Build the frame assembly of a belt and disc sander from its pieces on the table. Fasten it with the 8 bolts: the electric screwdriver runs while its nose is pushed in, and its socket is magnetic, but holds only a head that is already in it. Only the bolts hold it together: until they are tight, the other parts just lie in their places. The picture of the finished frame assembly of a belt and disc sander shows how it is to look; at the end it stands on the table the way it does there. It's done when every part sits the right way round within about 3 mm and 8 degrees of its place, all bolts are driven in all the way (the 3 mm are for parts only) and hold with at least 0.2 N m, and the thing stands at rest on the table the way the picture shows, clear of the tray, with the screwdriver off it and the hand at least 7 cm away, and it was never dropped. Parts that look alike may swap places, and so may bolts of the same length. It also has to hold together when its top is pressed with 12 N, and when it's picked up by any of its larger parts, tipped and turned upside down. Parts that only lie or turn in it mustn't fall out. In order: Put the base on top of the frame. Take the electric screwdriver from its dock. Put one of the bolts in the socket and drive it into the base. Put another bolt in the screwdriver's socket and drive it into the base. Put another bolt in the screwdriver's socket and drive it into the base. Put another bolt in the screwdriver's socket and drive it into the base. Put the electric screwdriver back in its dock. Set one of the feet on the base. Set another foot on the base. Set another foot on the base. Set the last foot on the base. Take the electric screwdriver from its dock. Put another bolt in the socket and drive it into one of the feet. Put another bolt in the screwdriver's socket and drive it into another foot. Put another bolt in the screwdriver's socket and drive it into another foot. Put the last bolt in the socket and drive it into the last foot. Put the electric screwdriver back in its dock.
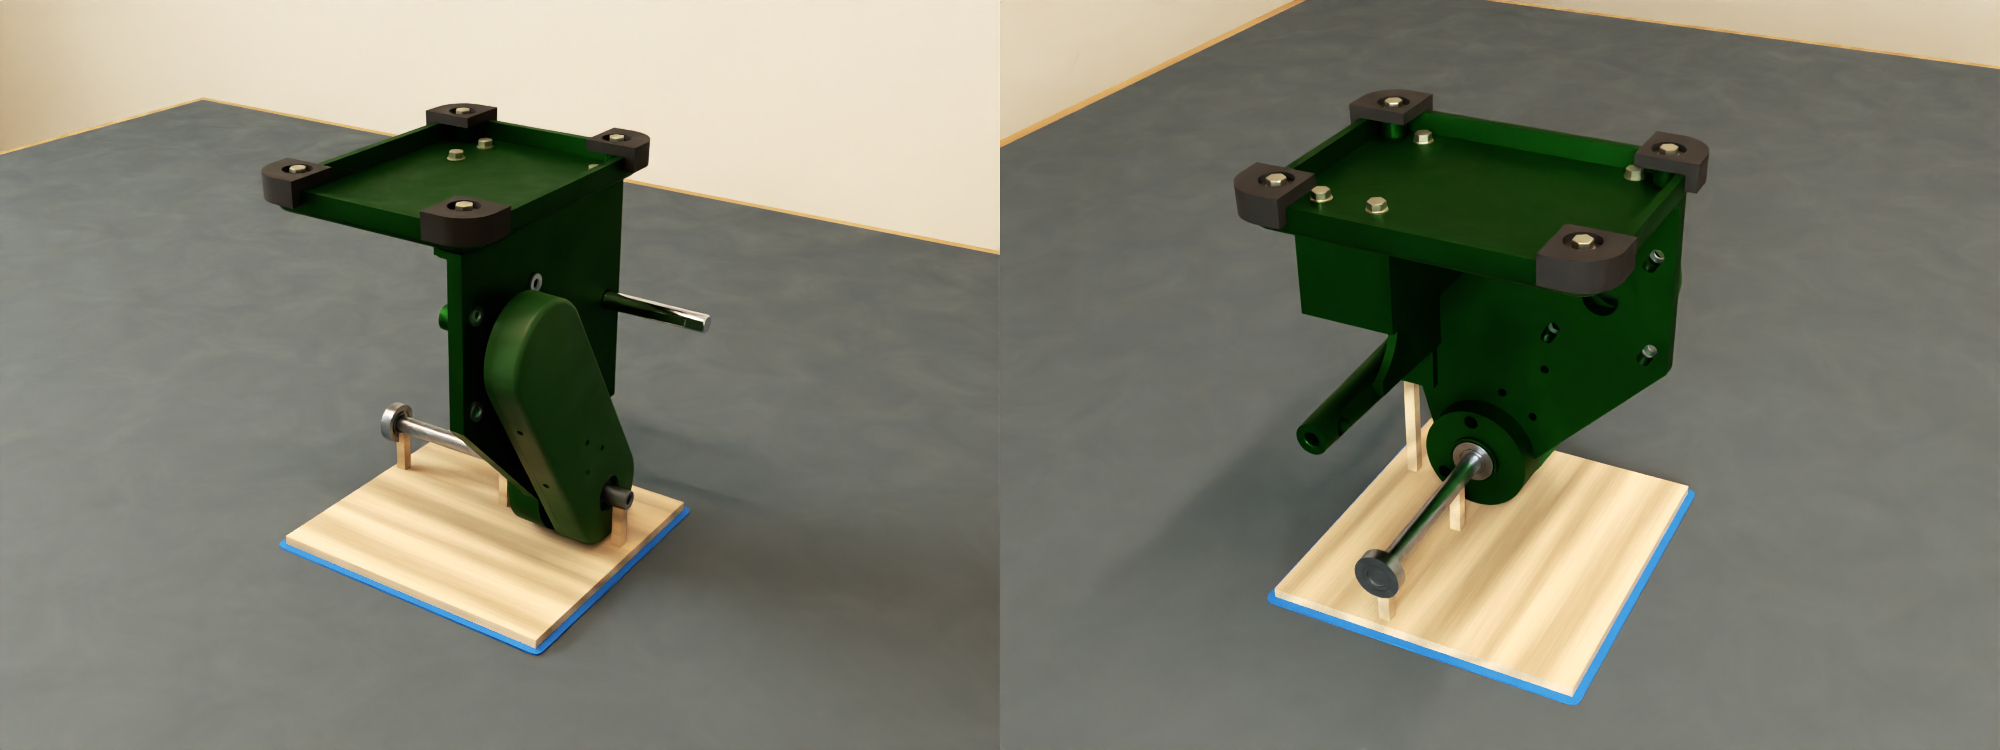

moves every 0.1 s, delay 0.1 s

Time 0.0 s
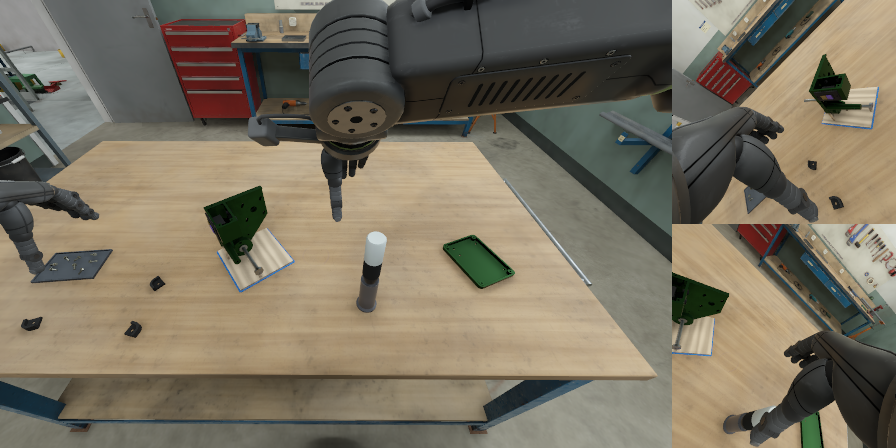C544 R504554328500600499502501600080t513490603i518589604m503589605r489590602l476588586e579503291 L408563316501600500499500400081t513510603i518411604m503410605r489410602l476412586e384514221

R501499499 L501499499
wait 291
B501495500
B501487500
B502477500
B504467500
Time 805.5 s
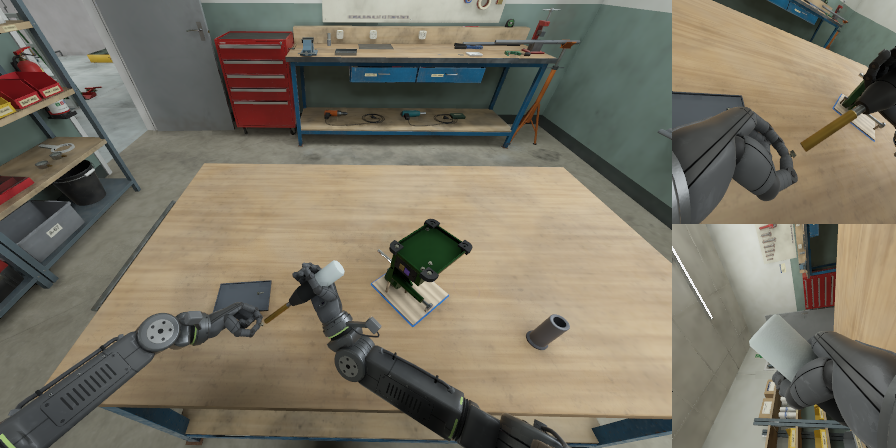C544 R480610331436424515497522598000t515543598i517545604m504535600r489540602l476556592e566626260 L452648320586547480493472404000t515467590i516456591m506463554r492464548l482466544e384603240

L501498499
Rl499500500
hold
hold
Rl501499500 L501499499
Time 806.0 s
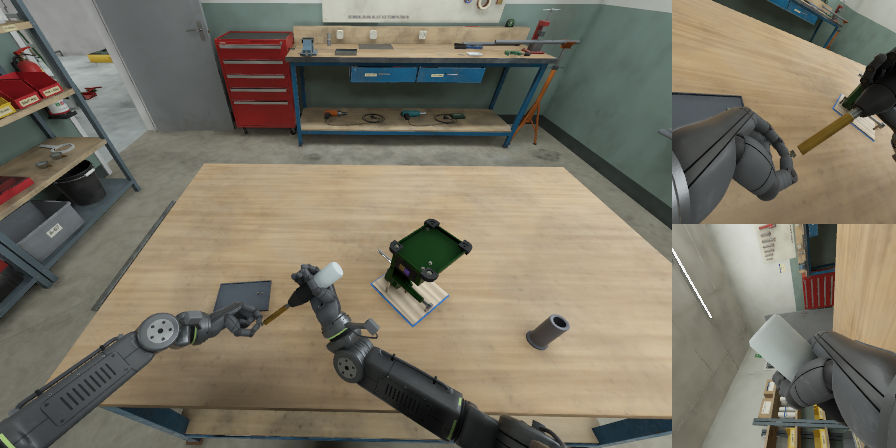C544 R480610331436425515497522597000t515543598i517545604m504535600r489540602l476556592e565626259 L452648320586547480493472404000t515467590i516456591m506463554r492464548l482466544e384602240

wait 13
L501499499500500501500
L502498499499499504500t501496498
L504497499498499507500
L504496499498499506500
L504497499
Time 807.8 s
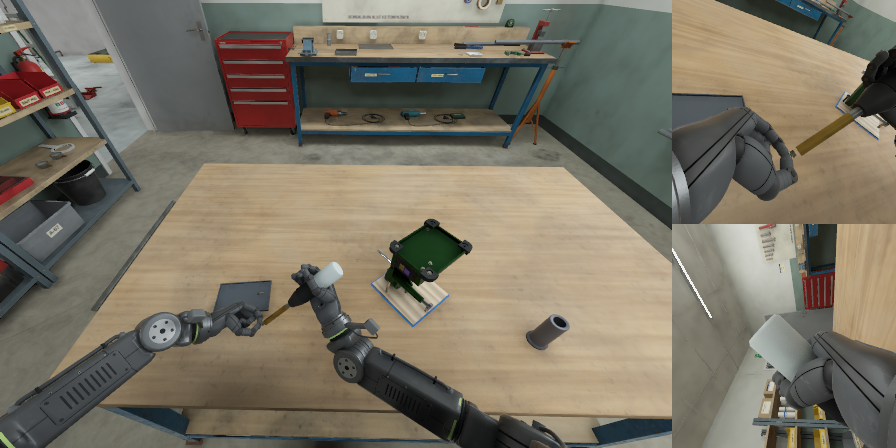C544 R480610331436425515497522597000t515543598i517545604m504535600r489540602l476556592e565626259 L453648320584551480496470405000t515467590i516456591m506463554r492464548l482466544e383601241

L503497500499500502500
hold
hold
L502499500
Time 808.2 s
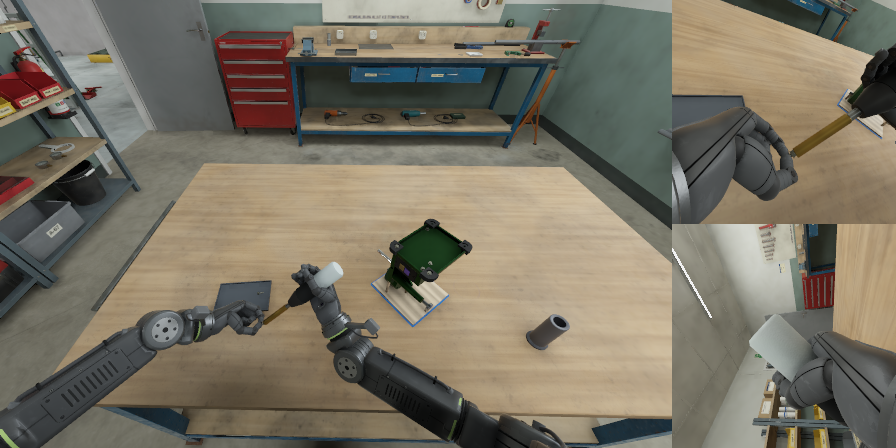C544 R480610331436425515497522597000t515543598i517545604m504535600r489540602l476556592e565626259 L454647320583552480496469405000t515467590i516456591m506463554r492464548l482466544e383600242

hold
L501499499
L501498498
hold
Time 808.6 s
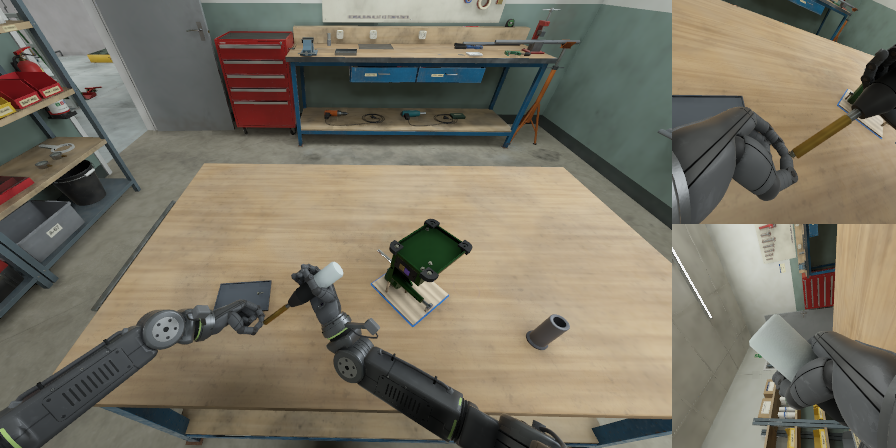C544 R480610331436425515497522597000t515543598i517545604m504535600r489540602l476556592e566626259 L454647320583552480496469405000t515467590i516456591m506463554r492464548l482466544e383600242

L501498498
L501499498
hold
L502500498
